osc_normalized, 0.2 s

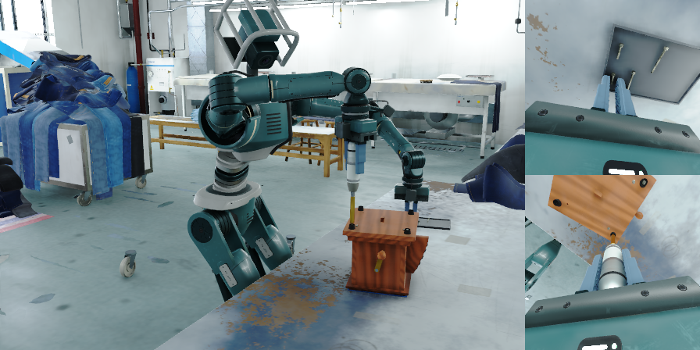R 472 -355 320, 1 2 -100, 77 -64 0, 31. L 519 204 20, 0 0 -100, 100 10 0, 11. Base. Camera 817 -1626 623, -41 88 -24, 91 42 -2

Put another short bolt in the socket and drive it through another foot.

[0.000, 0.000, 0.000, 0.000, 0.000, 0.000, 1.00, 0.007, 0.004, -0.007, 0.000, 0.000, 0.000, 0.80, 0.000, 0.000, 0.000]
